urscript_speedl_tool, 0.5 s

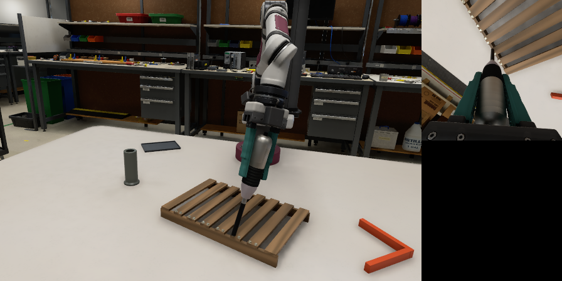R 96 252 575, -17 95 -26, 93 25 29, 35. Camera 428, 1 31 95, 100 -3 0

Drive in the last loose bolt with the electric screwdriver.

speedl(in_tool([-0.001, 0.022, -0.015, 0.17, -0.01, -0.03]), a=5)
rq_move(255)
